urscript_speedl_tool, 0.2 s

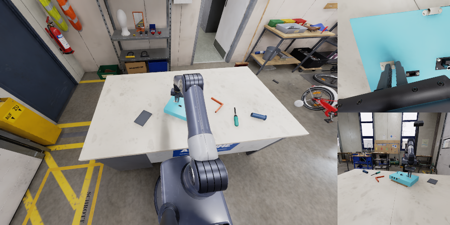R 75 757 681, 0 100 -1, 97 0 -26, 12. Base. Head -6 54. Camera 843, 0 81 59, 100 0 0

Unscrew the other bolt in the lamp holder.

speedl(in_tool([-0.004, -0.001, -0.010, 0.01, -0.01, 1.58]), a=5)
rq_move(227)
set_base([0.000, 0.000, 0.00])
set_head([0.00, 0.00])
